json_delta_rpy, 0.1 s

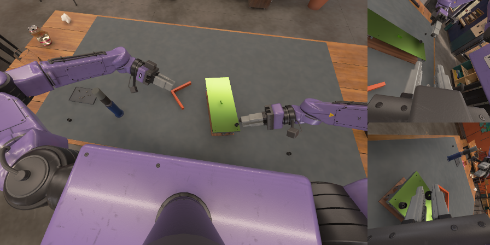R 339 -207 165, -11 88 -46, 24 48 85, 15. L 428 108 221, -23 -94 -25, -82 5 57, 27. Base. Camera 105 8 667, 36 5 -93, 14 -99 0

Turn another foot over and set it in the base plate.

{"right": {"position": {"x": 5.7, "y": 21.6, "z": 3.5}, "rotation": {"roll": 2.8, "pitch": -1.1, "yaw": -0.4}, "grip": 0.00}, "left": {"position": {"x": -2.9, "y": -14.2, "z": -2.5}, "rotation": {"roll": -3.2, "pitch": -1.6, "yaw": -2.7}}}
